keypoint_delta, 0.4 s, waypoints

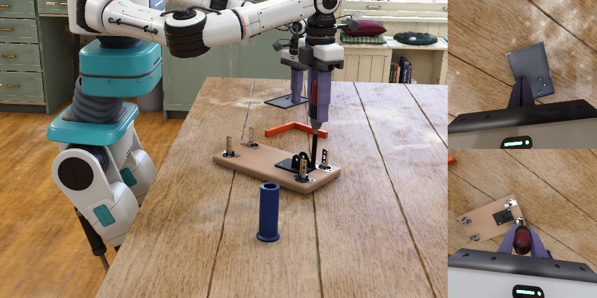R 219 427 1315, 4 100 1, 33 0 -94, 33. L 257 604 2023, 0 100 0, -56 0 83, 2. Base. Camera 619, 0 36 93, 100 -1 0

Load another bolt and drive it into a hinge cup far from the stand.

R501479502511499469489500531 L496487500503500490497499497 B499500500
